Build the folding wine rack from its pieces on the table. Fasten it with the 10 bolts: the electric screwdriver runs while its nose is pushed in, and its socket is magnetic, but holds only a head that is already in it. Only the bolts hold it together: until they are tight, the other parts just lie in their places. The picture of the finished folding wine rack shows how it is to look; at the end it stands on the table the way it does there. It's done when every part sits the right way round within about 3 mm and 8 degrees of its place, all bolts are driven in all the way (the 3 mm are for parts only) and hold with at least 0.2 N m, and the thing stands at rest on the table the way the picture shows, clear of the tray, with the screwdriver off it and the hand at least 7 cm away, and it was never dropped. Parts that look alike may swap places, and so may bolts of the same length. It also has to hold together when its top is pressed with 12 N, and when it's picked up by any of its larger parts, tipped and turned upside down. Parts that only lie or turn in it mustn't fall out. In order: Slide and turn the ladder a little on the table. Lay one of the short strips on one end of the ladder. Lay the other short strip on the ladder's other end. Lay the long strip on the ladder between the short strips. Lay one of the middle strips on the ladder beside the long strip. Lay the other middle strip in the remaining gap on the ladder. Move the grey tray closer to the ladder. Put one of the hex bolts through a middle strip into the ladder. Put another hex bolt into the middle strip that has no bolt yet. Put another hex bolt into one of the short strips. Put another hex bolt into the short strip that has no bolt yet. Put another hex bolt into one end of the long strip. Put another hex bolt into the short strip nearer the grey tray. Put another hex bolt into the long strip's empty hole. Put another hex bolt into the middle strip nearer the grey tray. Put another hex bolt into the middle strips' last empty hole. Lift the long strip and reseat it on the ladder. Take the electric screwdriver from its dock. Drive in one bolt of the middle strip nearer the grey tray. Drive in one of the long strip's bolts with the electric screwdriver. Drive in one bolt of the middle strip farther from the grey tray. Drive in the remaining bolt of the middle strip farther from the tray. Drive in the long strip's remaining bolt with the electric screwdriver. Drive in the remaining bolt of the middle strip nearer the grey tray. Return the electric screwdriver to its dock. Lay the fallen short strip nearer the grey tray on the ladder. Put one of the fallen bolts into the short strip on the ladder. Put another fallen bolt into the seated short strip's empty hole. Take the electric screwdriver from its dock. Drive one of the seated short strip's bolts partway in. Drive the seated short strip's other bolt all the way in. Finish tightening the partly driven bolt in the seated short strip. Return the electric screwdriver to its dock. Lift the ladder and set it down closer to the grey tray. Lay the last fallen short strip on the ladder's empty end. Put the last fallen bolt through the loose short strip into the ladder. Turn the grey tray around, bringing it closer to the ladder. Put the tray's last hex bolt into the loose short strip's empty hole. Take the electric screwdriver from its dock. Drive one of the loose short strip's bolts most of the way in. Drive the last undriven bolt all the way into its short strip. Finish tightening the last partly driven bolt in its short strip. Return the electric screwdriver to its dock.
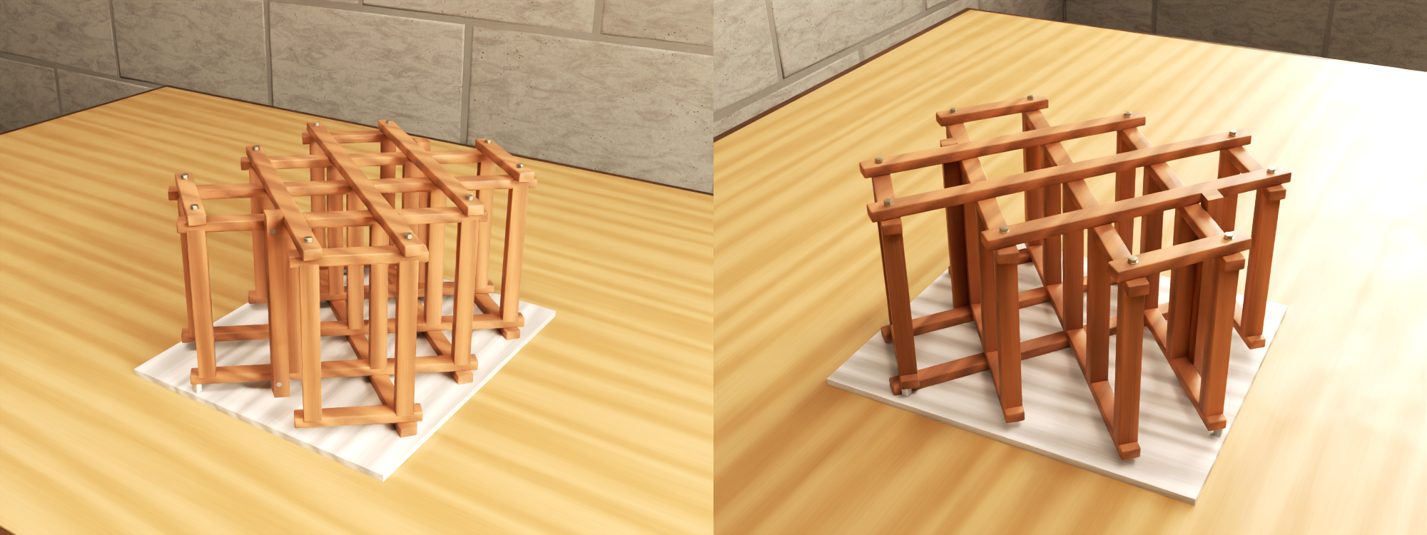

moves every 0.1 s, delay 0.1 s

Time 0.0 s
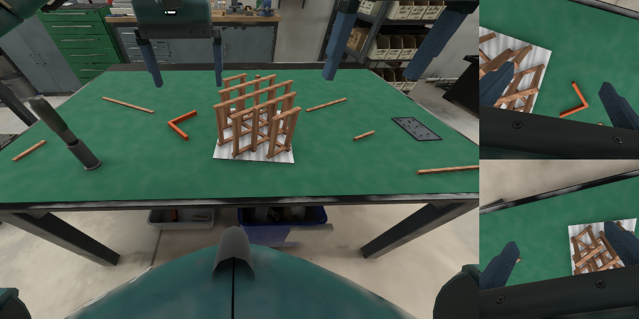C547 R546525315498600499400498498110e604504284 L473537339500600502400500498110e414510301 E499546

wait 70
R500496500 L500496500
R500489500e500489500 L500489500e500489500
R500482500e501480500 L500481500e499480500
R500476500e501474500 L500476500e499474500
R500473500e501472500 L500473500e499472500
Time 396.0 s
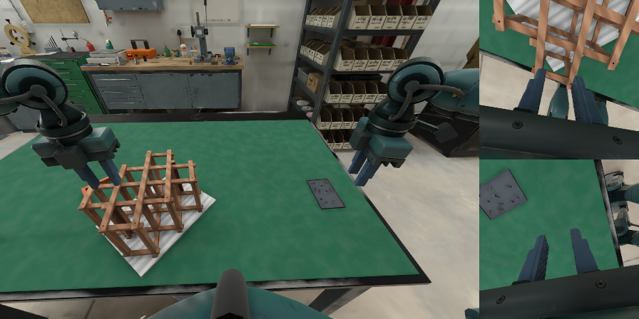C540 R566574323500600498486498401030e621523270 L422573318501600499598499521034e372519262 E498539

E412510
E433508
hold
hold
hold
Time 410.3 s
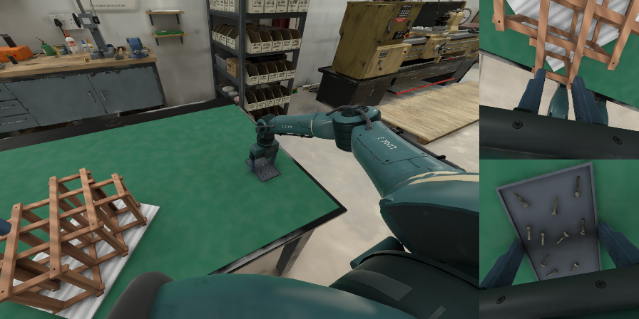C543 R524637387501600501588498547096e563552331 L393572282501600500582499557034e368518211 E475542

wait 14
R501499500
R501497500e499495501
R501492499
R500483499
R497476497500499500500
R494473491500496500500
R492480482500492500500
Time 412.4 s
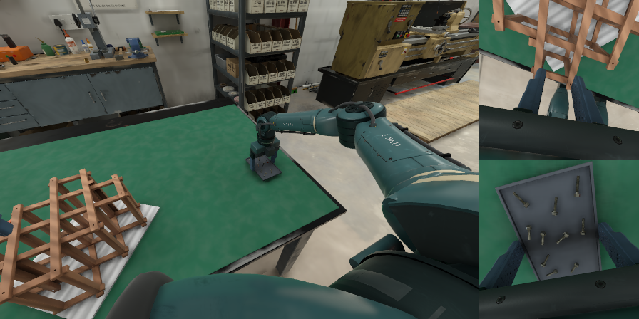C543 R523634386502600501588498547096e564549331 L393573282501600500582499557034e368518211 E475542

R489488473500485500500
R487495468500480500500
R485497466500479500500
R485497466500480500500
R486497465499481500500
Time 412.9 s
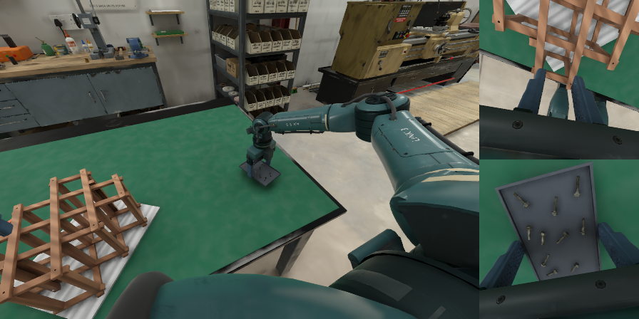C543 R518629373502600502572497570096e571544330 L393573282501600500582499557034e368518211 E475542

R486497465499481500500
R485498465499481500500
R485498466500481500500
R486498466500481500500e497496501
R486498465500481500500 Le500501500
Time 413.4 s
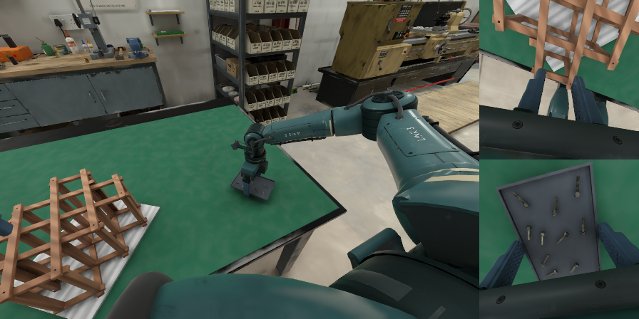C543 R511629356501600502546498589096e573543329 L393573282501600500582499557034e368518211 E475542

R486498464499481500500e494498502
R486498464499481500500
R485496465500481500500
R486499465500481500500
R485499465500481500500
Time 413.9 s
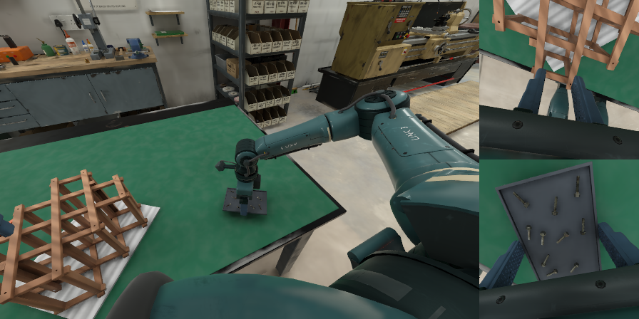C543 R504630336501600502508498600096e570543330 L393573282501600500582499557034e368519211 E475542

R486498465499481500500e483499505
R486498464499480500500 Le500503500
R486498466500481500500
R486498469500481500500
R490501473499483500500
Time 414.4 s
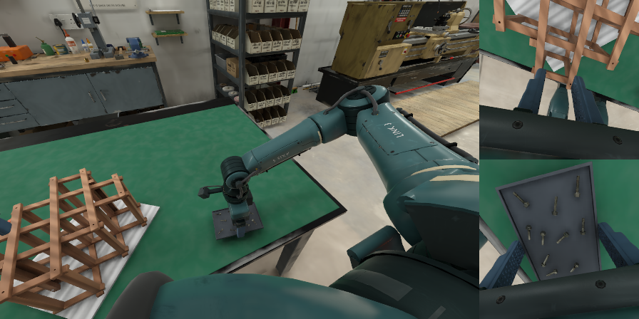C543 R496630318500600502472498596096e561542333 L393572282501600500582499557034e368519211 E475542

R492502482
R496504490500498500500
R498506496
R499507499
R500508500500500500500
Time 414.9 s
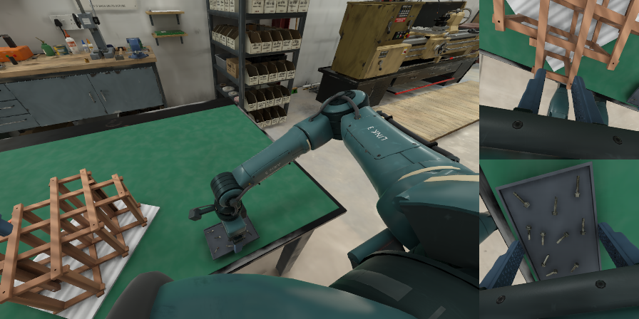C543 R493633310500600501458498591096e554545334 L393573282501600500582499557034e368519211 E475542

R500507500
R500507500
R500505500
R500503500
hold
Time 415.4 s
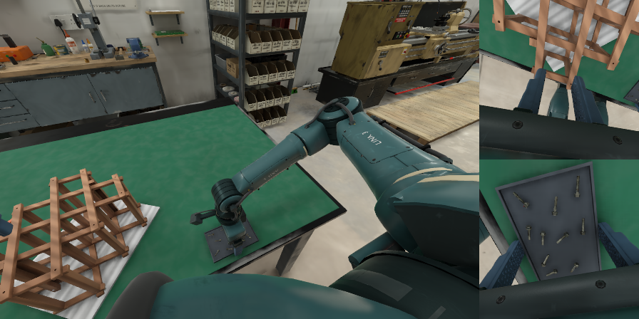C543 R492638310500600502458498591096e553548333 L393573282501600500582499557034e368519211 E475542

hold
R500501500
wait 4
R500504500500500500514
hold
hold
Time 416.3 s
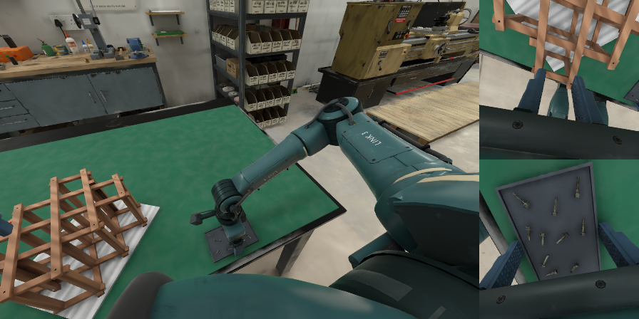C543 R492639310499600502458498591101e553548333 L393573282501600500582499557034e368519211 E475542

hold
hold
hold
hold
hold
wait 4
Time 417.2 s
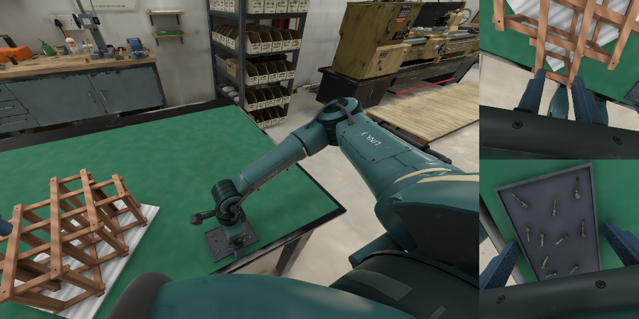C543 R492639310499600502458498591109e553549333 L393573282501600500582499557034e368519211 E475542

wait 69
R501500500
R501497500
R502490501
R503482503
R508473508
R514467513
R519463517
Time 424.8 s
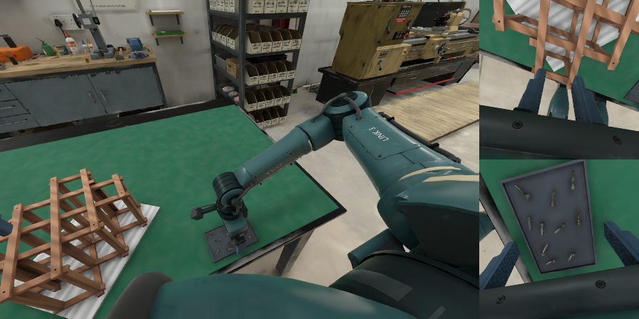C543 R494631312499600502458498591110e557544333 L393573282501600500582499557034e368519211 E475542

R522462520
R523461521
R523461521
R522462521
R521462521e527482486
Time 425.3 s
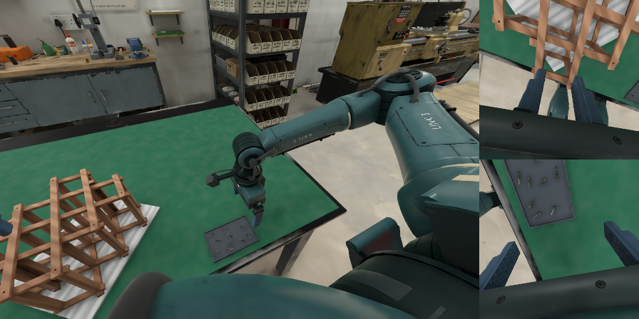C543 R505611322499600502458498591110e575533329 L393573282501600500582499557034e368519211 E475542

R522461521
R523461521
R523460522
R522461521
R521464520
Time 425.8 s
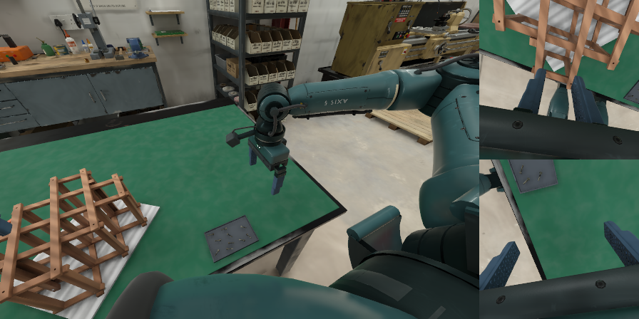C543 R517590333499600501458498591110e589526320 L393572282501600500582499557034e368519211 E475542

R519467518
R514475514
R509484509
R504492505
hold
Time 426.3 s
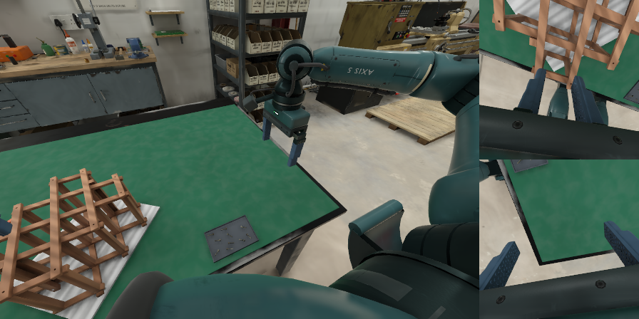C543 R526575341499600501458498591110e595524316 L393572282501600500582499557034e368519211 E475542

hold
R500500500
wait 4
B500498498
B500494494
B501487488
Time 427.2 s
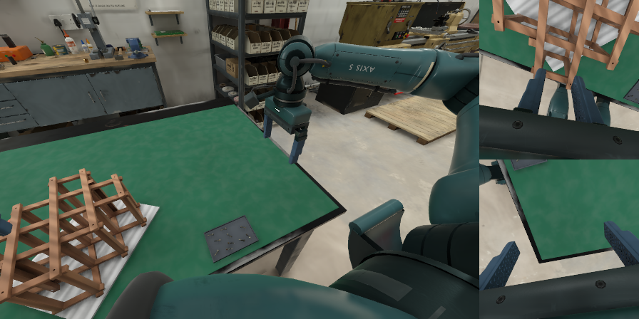C543 R526574342499600502458498591110e595524316 L393572282501600500582499557034e368519211 E475542

B502481483
B502475477
B501471473
B501468470
B502466468
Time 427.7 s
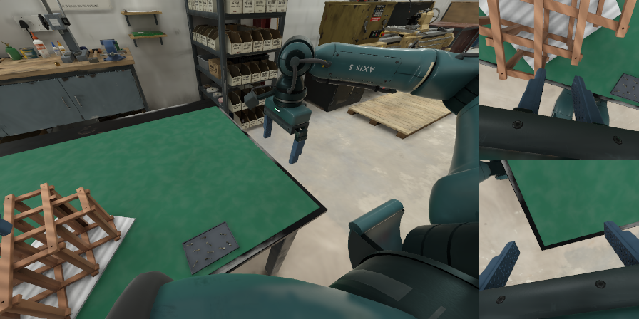C543 R526574341499600501458498591110e593524316 L393572282501600500582499557034e367519209 E475542

B502464466
B502464467
B502466468
B501469471
B501473475
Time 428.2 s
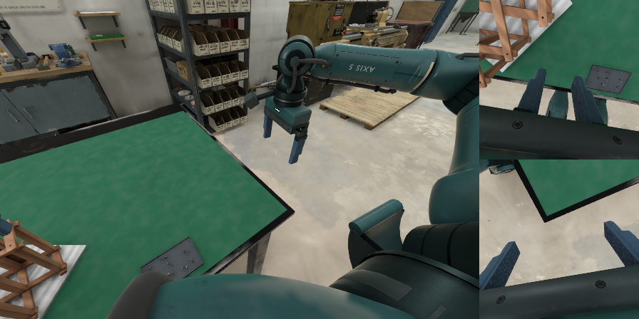C543 R526574341499600501458498591110e592524316 L393572282501600500582499557034e367519209 E475542

B501478479
B501483484
B501489490
hold
hold
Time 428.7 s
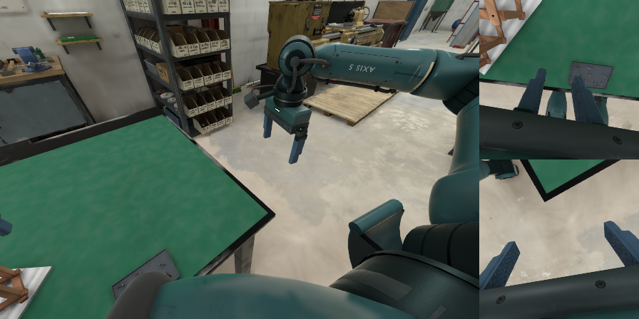C543 R526574341499600501458498591110e594524316 L393572282501600500582499557034e368519211 E475542

hold
hold
hold
hold
hold
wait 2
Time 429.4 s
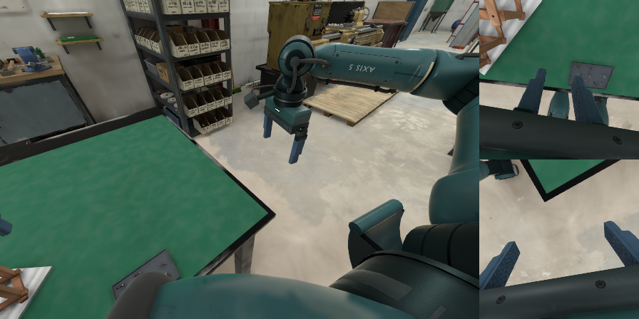C543 R526574342499600501458498591110e595524316 L393572282501600500582499557034e368519211 E475542

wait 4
E512500
E536501
E569503
E602504
E628505
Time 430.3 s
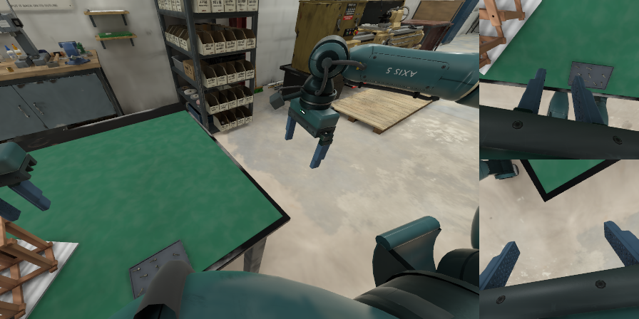C543 R545574335499600502474498596110e608524298 L404572299501600500590499543034e367518233 E485543

E645506
E649506
E640506
E618505
E587504
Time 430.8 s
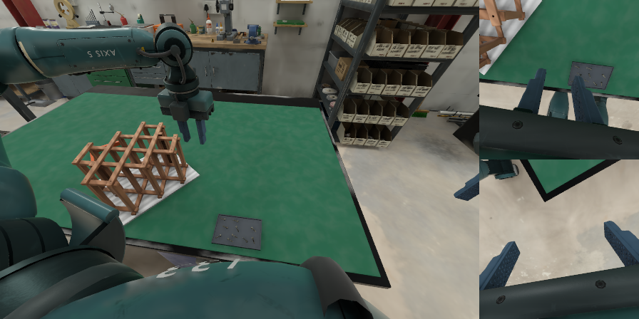C545 R601573282501600502540498592110e628523214 L468571342501600499597499477034e399518314 E523544

E551502
hold
hold
hold
hold
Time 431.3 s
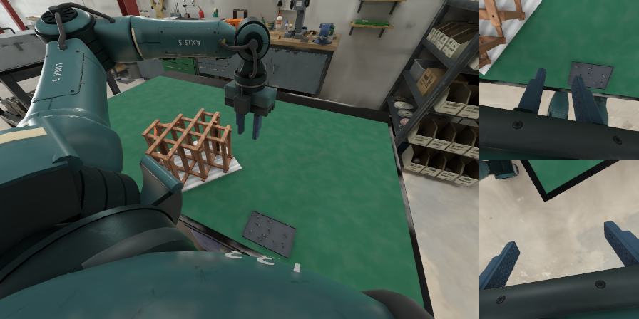C545 R613573249501600501565498576110e617523175 L504571346500600499586499449034e429518340 E541545

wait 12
L500500500500500500482
L501501499499502500500
L502504497498505500500
L504508494497511500500
L506512491495518500500
